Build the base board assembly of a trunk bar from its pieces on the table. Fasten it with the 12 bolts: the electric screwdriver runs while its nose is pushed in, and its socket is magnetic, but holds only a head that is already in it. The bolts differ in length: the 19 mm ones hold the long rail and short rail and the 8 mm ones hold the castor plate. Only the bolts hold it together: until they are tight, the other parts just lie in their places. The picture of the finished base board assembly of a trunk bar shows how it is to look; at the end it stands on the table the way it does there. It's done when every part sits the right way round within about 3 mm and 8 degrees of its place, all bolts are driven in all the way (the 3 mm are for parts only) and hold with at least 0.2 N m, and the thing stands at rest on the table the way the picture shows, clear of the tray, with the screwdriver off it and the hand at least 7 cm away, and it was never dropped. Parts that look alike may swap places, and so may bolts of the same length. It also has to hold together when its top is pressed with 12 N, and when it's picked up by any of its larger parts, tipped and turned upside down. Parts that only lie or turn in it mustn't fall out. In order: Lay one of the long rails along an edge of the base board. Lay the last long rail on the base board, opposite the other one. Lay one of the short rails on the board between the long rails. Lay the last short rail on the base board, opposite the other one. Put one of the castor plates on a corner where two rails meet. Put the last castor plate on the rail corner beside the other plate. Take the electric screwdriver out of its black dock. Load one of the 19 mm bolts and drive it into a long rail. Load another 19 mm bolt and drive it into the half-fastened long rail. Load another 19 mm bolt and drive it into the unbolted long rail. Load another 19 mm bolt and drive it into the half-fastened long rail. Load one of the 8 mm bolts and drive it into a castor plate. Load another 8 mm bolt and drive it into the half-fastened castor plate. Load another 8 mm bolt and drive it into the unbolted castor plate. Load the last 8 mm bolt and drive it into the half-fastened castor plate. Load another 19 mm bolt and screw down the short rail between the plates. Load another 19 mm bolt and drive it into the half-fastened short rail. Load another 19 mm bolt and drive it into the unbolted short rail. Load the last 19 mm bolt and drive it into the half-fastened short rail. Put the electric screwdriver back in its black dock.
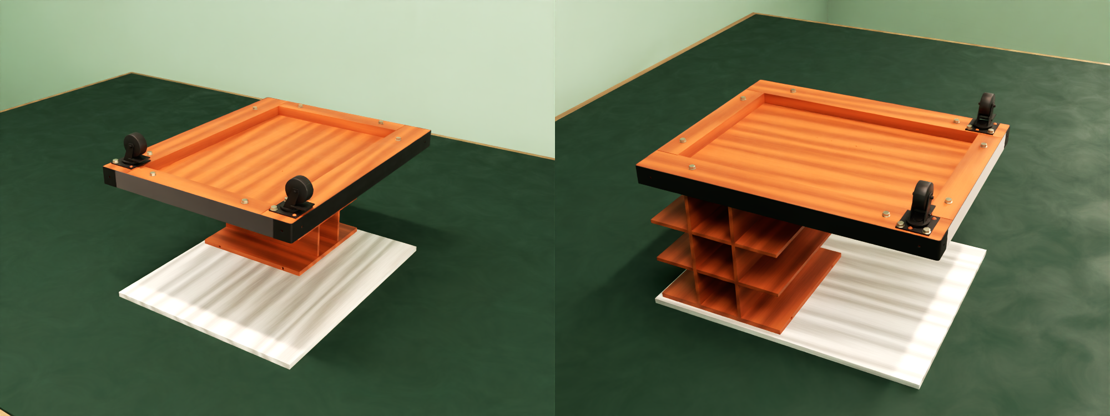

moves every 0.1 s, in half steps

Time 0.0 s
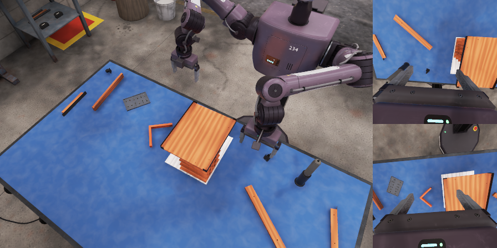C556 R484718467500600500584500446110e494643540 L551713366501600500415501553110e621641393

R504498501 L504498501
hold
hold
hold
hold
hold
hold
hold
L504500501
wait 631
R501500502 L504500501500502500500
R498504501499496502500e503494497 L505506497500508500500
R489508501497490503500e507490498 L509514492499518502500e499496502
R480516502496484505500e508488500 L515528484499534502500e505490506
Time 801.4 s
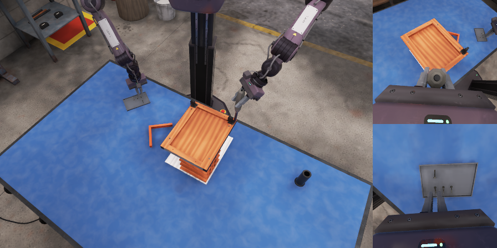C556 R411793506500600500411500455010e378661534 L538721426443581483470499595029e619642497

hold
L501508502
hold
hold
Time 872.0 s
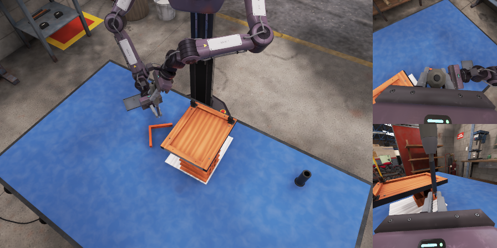C556 R450755436547507412412500453013e399685531 L445716434444581482470500596029e558662462

R479500535509500505500
R467504548518500510497
R457510560530498517500
R448516570541498525500
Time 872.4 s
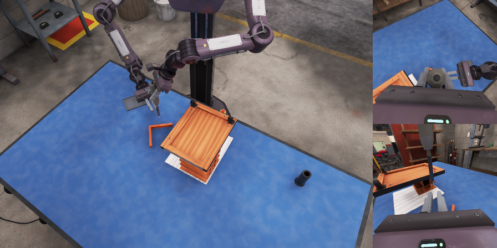C556 R442757447545527415412500453011e387676535 L445716434444581482470500596029e558662462

R444522575546498528500
R445524578548498529500
R445526578548498527500e460424523 L508488502
R443530579548498527500 L511476503
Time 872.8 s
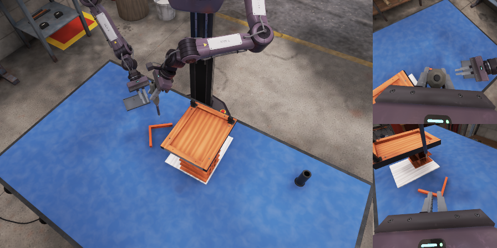C556 R429762464536564432412499452011e375658542 L446715434444581482470500595029e558662462

R443534577548498527500 L532466505494500498500
R443538577548498527500 L558462507487500496500
R444540575546498526500 L576460510484500497500
R444542575546496526500 L588460514484500497500
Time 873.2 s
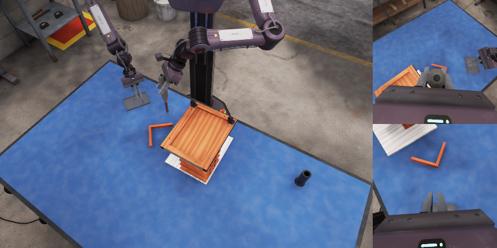C556 R416771481522589460413499450011e371649545 L459707436446580474470510595029e568660463

R444542575544498526500 L591464517487500496500e578478513
R445544573545498524500 L592468519490500497500
R445546571543498523500e512512453 L592476521
R450544562537498522500 L592486528
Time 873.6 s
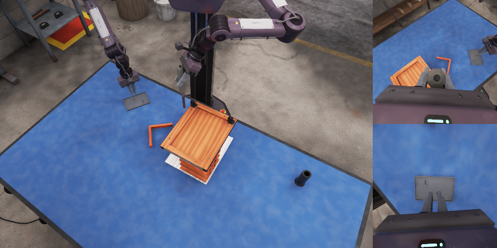C556 R404781497506599491415500448011e372650540 L478701440447579469470516594029e587655468

R466546544527500514500 L592496534508500502500
R482548524516500509500 L590504540515500505500
R495540511 L578514538519500506500
R501530504 L563524534520500504500
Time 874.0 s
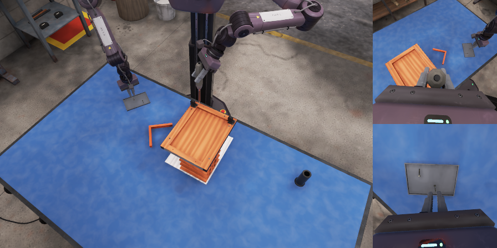C556 R400790501500600501415500448011e376656533 L496703447445580478470505595029e605651480

R499522502 L541536523514500502500
R498512499 L519544512506500502500
R500504500 L507536506
L503522503
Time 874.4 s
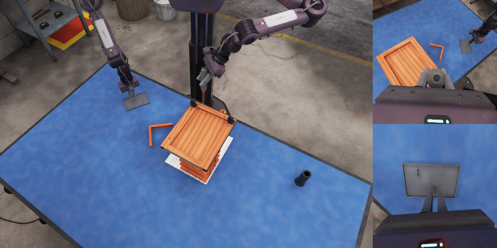C556 R400793501500600501415500448011e377658532 L500711449444581482470500595029e610651486

L504512501
L503506503
hold
hold
hold
